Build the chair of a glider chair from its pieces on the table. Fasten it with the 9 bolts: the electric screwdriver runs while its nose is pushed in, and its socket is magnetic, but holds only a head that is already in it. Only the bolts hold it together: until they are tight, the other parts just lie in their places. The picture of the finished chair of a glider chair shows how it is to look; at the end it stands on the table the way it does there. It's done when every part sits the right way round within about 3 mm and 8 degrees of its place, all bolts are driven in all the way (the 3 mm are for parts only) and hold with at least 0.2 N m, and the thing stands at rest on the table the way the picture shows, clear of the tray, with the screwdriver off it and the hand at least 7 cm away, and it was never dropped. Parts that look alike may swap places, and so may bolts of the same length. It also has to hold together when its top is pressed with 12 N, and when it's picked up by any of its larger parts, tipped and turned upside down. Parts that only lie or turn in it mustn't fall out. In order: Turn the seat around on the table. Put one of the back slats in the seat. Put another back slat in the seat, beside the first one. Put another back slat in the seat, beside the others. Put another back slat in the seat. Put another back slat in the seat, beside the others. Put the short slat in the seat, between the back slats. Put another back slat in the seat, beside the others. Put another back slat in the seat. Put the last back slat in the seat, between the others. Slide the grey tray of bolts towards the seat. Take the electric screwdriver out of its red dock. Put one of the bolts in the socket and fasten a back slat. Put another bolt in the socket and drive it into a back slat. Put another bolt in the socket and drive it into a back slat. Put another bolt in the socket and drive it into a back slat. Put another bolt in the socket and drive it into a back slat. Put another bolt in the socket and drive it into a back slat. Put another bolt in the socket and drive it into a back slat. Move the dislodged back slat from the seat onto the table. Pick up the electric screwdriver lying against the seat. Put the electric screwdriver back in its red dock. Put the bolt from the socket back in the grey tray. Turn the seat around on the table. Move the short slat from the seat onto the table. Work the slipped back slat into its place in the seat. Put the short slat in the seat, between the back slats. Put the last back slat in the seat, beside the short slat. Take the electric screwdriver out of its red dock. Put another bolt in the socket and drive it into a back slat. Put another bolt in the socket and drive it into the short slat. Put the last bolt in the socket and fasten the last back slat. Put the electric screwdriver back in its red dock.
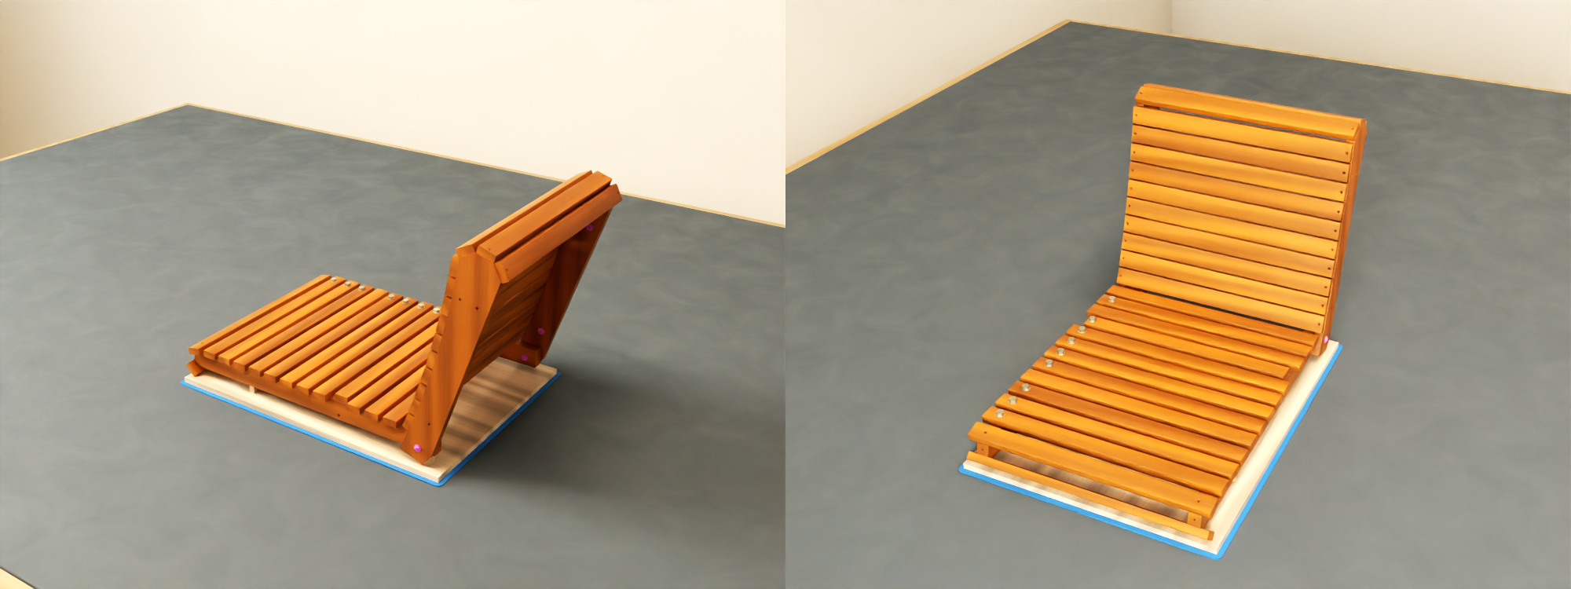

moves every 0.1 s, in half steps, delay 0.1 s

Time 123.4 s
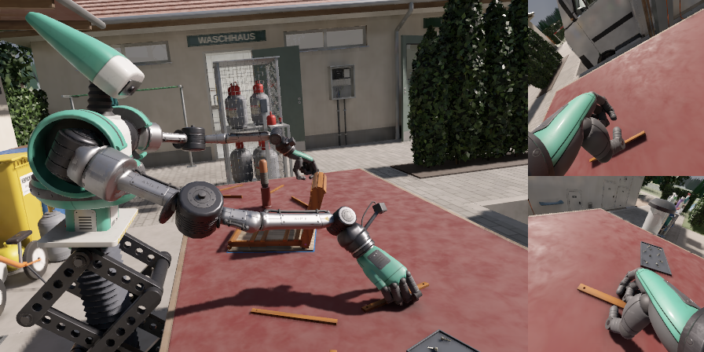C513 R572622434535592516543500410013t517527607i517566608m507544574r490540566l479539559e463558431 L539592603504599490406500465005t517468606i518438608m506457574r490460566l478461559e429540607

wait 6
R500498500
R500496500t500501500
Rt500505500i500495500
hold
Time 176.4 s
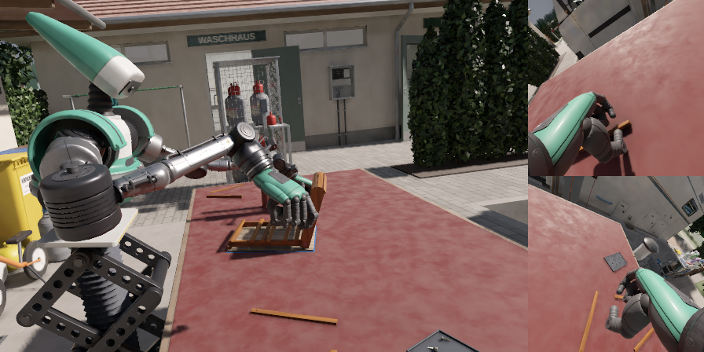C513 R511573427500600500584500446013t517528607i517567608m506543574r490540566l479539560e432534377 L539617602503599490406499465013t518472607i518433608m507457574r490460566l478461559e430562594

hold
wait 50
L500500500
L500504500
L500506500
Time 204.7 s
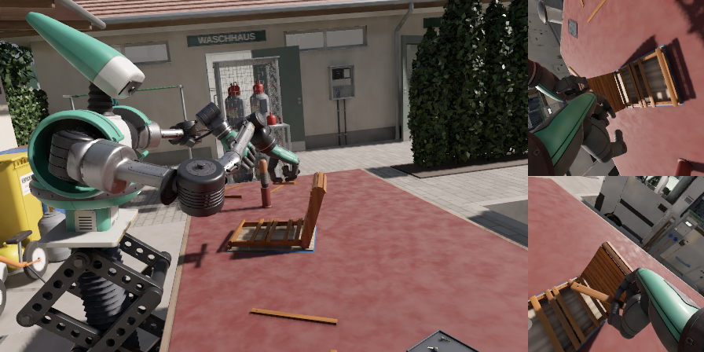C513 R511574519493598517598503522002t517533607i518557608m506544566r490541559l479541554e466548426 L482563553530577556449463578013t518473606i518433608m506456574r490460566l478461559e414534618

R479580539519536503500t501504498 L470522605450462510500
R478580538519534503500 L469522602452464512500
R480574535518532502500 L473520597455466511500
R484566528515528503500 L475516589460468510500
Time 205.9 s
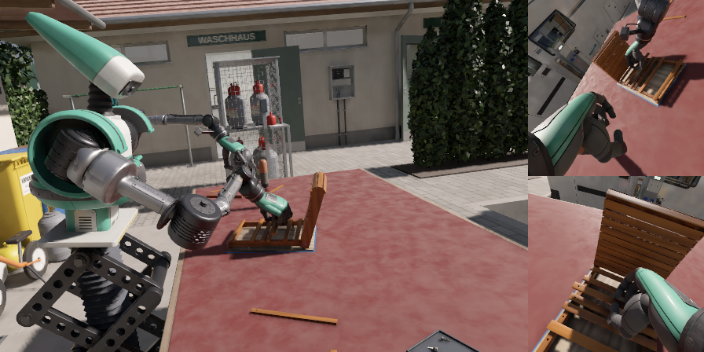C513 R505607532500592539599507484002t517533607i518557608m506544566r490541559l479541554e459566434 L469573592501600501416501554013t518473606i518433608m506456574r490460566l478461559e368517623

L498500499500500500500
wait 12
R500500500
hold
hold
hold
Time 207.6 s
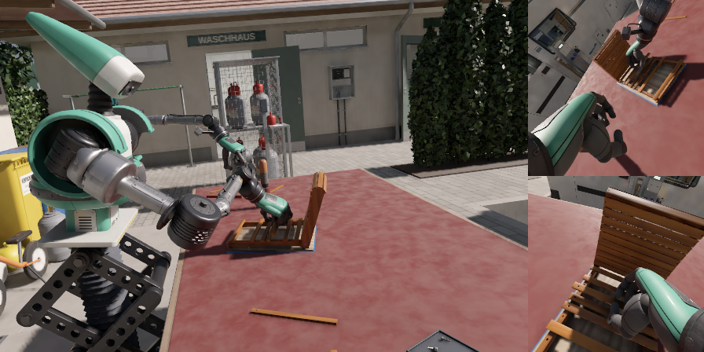C513 R505608532500592539599507484002t517533607i518557608m506544566r490541559l479541554e458566434 L469573592500600500416500554013t518473606i518433608m506456574r490460566l478461559e367517623

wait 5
Rt500504497
hold
hold
R500504500504500498500t500504498
R501512498508502495500
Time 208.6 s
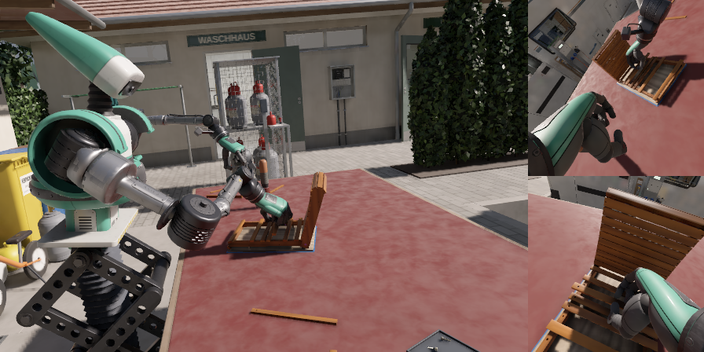C513 R505608532500592539599507484002t517534606i518557608m506544566r490541559l479541554e458566434 L469573592500600500416500554013t518473606i518433608m506456574r490460566l478461559e367517623

R499516497508502495500
R498514499
R500510500
R500508500
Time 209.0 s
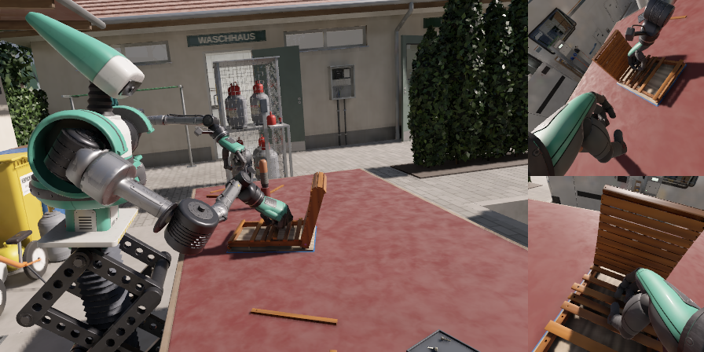C513 R505610532503590543599505483002t517534607i518557608m506544566r490541559l479541554e457568433 L469573592500600500416500554013t518473606i518433608m506456574r490460566l478461559e367517623

R501506498
R500504500
R500504500
R498502499503500499500
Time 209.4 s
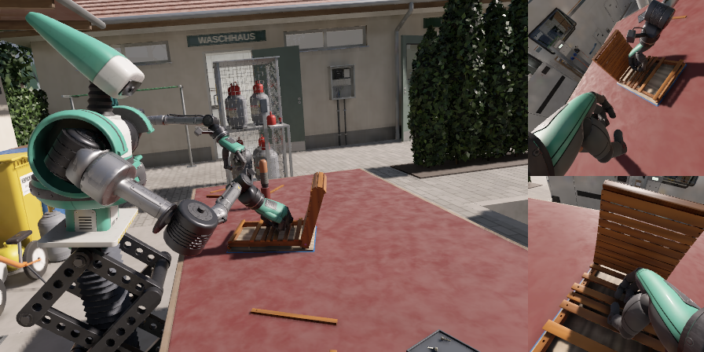C513 R505612532503590543598505483002t517534607i518557608m506544566r490541559l479541554e457568433 L469573592500600500416500554013t518473606i518433608m506456574r490460566l478461559e367517623

hold
hold
Ri501495498
hold
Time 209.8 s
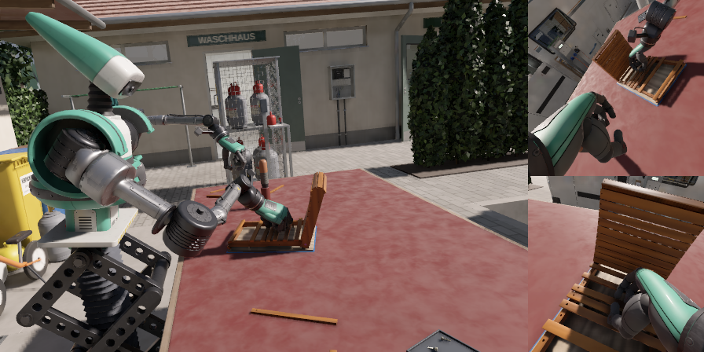C513 R505612532503590544599505483002t517534607i518557608m506544566r490541559l479541554e456569432 L469573592500600500416500554013t518473606i518433608m506456574r490460566l478461559e367517623

Rt500503498
hold
hold
Rt501504498
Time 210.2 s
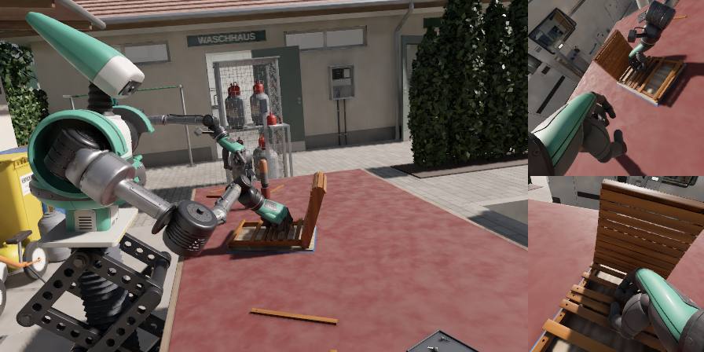C513 R505612532503590544598505483001t517534606i519557609m506544566r490542559l479541554e456569432 L469573592500600500416500554013t518473606i518433608m506456574r490460566l478461559e367517623

hold
hold
hold
hold
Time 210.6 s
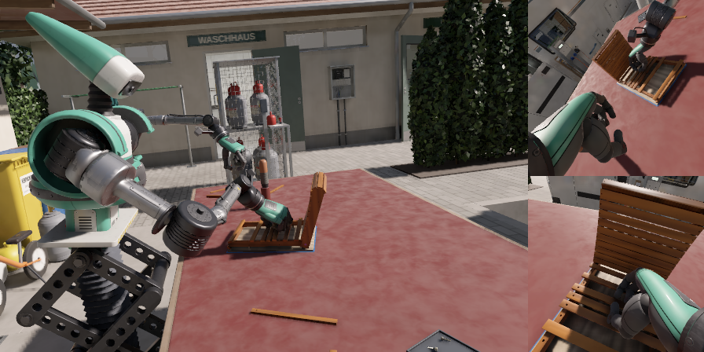C513 R505612532503590544599505483002t518534607i519557609m506544566r490542559l479541554e456569432 L469573592500600500416500554013t518473606i518433608m506456574r490460566l478461559e367517623

hold
hold
Rt500504498
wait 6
R500498500
R500494500
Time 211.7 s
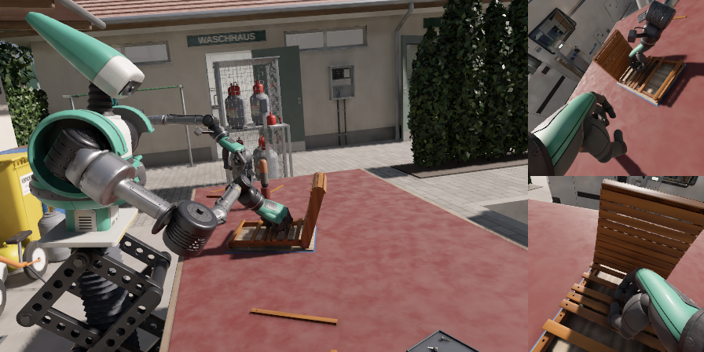C513 R505612532503590544599505483002t518534607i519557609m506544566r490542559l479541554e456569432 L469573592500600500416500554013t518473606i518433608m506456574r490460566l478461559e367517623

R500492500e506492499
R500492500501504498500
R500494500502506497500
R496496502502508497500
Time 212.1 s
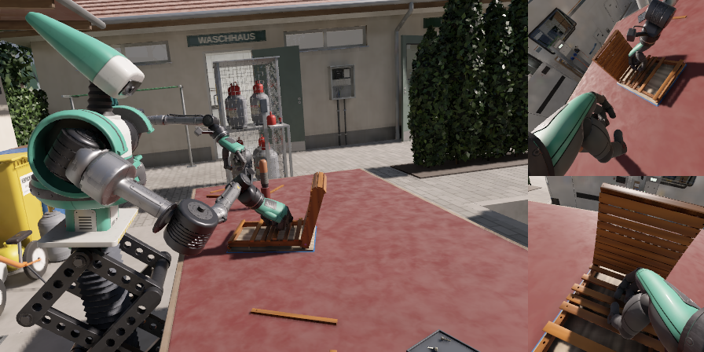C513 R505611532504590544598504482002t518534607i519557609m506544566r490542559l479541554e457568432 L469573592500600500416500554013t518473606i518433608m506456574r490460566l478461559e367517623

R496496502502508497500
R499500502
R500506500
R500508500
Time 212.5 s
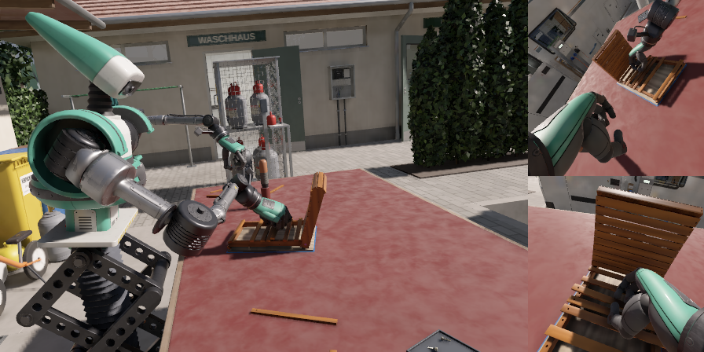C513 R505611533508589545597503478002t518534607i519557609m506544566r490542559l479541554e456569433 L468573593500600500416500554013t518473606i518433608m506456574r490460566l478461559e367517623

R500508500
hold
R500502500503500499500
R498500499506500499500
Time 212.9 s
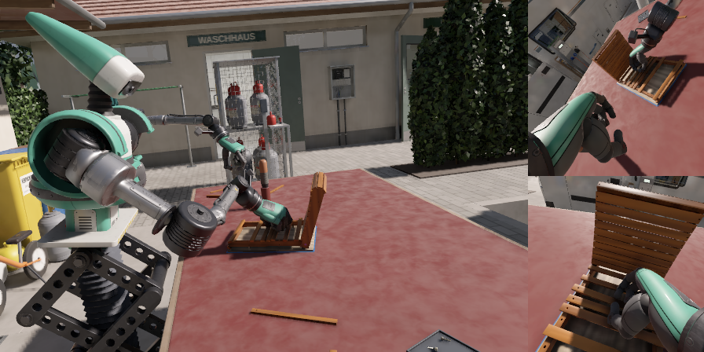C513 R505612533508589545598503478002t518534607i519557609m506544566r490542559l479541554e456569433 L469573592500600500416500554013t518473606i518433608m506456574r490460566l478461559e367517623

hold
hold
R500498500
hold
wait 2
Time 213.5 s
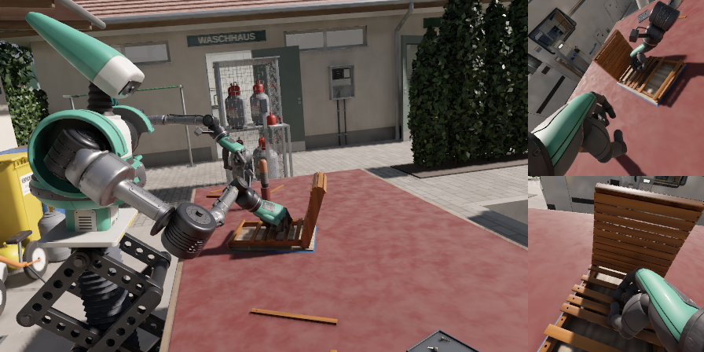C513 R505612533508588547598503478002t518534607i519557609m506544566r490542559l479541554e455570432 L469573592500600500416500554013t518473606i518433608m506456574r490460566l478461559e367517623

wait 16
Rt499504498
hold
R500500500500498500500
hold
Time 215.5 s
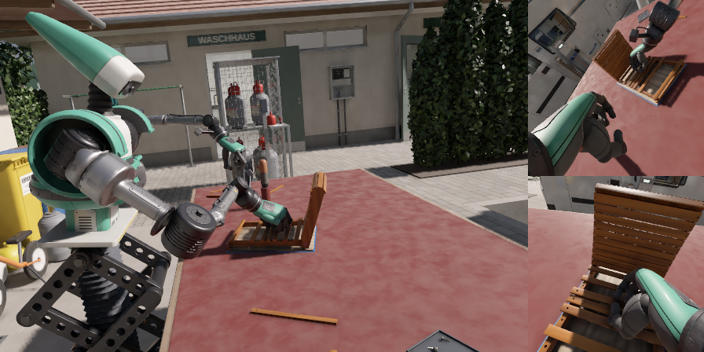C513 R505612533508588547598503478001t517534607i519557609m506544566r490542559l479541554e455570432 L469573592500600500416500554013t518473606i518433608m506456574r490460566l478461559e367517623

R501500498500496500500
hold
R500500500503498499500
hold
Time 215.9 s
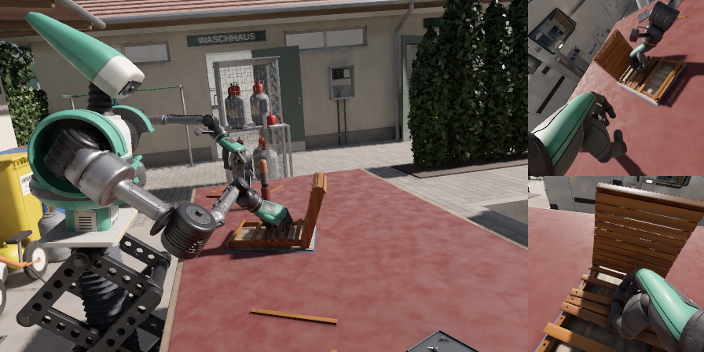C513 R505612532507588547598503480001t516534606i519557609m506544566r490542559l479541554e455570432 L469573592500600500416500554013t518473606i518433608m506456574r490460566l478461559e367517623

R500500500503500499500t501504498
R500500500503500499500
Rt501501500i500499500
Ri500499500
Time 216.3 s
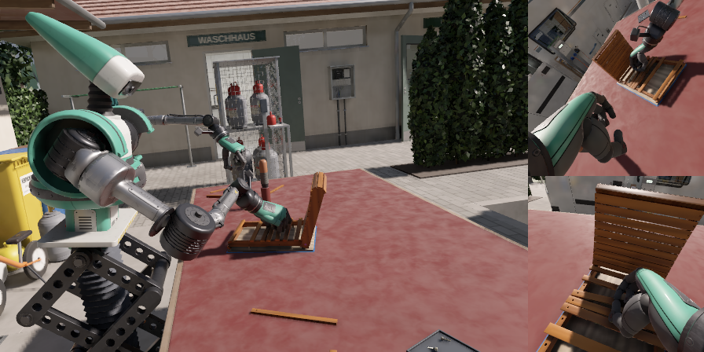C513 R505612533507587549598503480000t517538605i519552607m506544566r490542559l479541554e455570431 L469573592500600500416500554013t518473606i518433608m506456574r490460566l478461559e367517623

R500498500t501501500
Ri500498500m500501500
Rt500502500
hold
Rt500502500i500498499
hold
hold
Rt500502499
Ri500498499
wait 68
R500488500 L503502492
R500470500 L508504484497498501500
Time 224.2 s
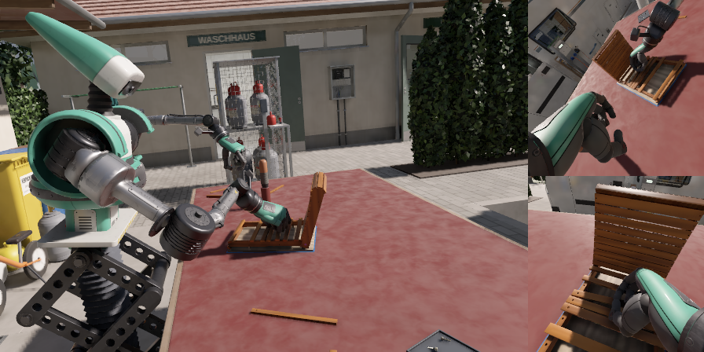C513 R505612533507587549598503480000t517539605i519551607m506544566r490542559l479541554e455570431 L469573592500600500416500554013t518473606i518433608m506456574r490460566l478461559e367517623

R503450488497502501500 L513508473496494502500
R506440473 L516512465494492501500
R511438447494504501500e512470463 L521516454493492503500
R515442426492506502500 L524518444492492502500
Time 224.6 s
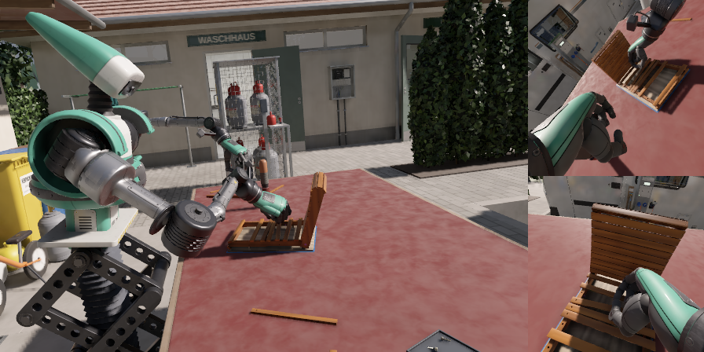C513 R506602529508588548598503479000t517539605i519551607m506544566r490542559l479541554e456568429 L471575587500600497414501551013t518473606i518433608m506456574r490460566l478461559e370518623

R521450409490506505500 L528520435492490502500
R522460400490506505500 L529524430491488503500t500499500i500501500
R525468397488508504500e492468432 L531524427491488503500i500501499
R526474395488508504500 L533526428491488503500t500496499i500504499m500500498r500500498l500500499
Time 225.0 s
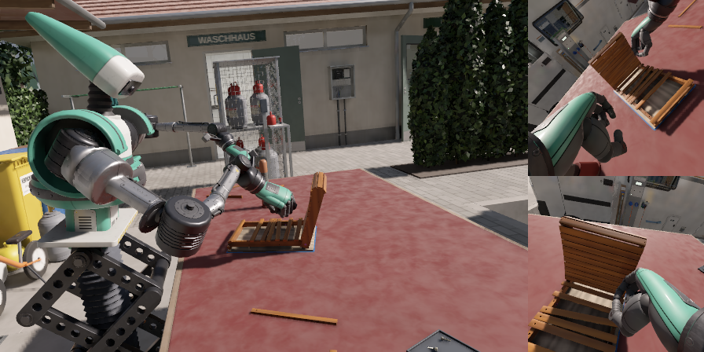C513 R510593511508591542597503475000t517539605i519551607m506544566r490542559l479541554e457562418 L477580573497600491410502544012t518472606i518434608m506456574r490460566l478461559e379524625

R526476395488508504500 L533524428489488502500t500495498i500505498m500500497r500500497l501500497
R526478395488508504500 L532524430489488502500
R524480394488508504500e479466441 L532524430491488503500t500497499m500500497r500500497l501499497
R524482394488510504500 L532526430491488503500t500498500i500502500m500500497r500500497l501500498
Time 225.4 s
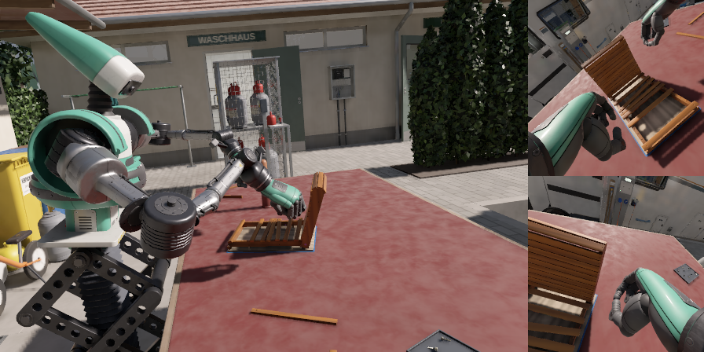C513 R515589490508594533595503469000t517539605i519551607m506544566r490542559l479541554e453556405 L483585559496599483407502537006t518468605i518438606m506456571r490460563l479461557e391533624

R524486394488510504500 L532526430491488503500m500500497l500500498
R525488392488508504500 L532524430490488501500t500503502i500498502m501500500r500500499l500500499
R523492391488508504500e469466453 L532524430490488501500m500500506r500500505l500500505e555536474
R522492393488508504500 L530526429489488502500m500500506r500499504
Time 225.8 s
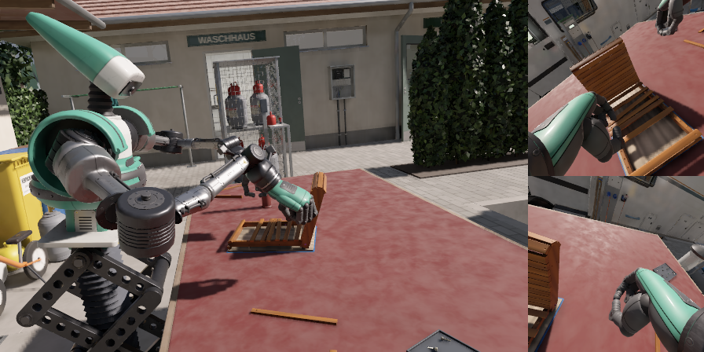C513 R520586468507597525593503463000t517539605i519551607m506544566r490542559l479541554e448550394 L490590544495597476404502529005t518467606i518438607m506456569r490460561l479460554e403542620

R522492393488508504500 L532526430491488503500t500501500r500499504
R525496392488508504500 L530528432491488503500r500500502
R525498392488510504500 L531524434492490502500
R525500392488510504500 L528522439492490502500
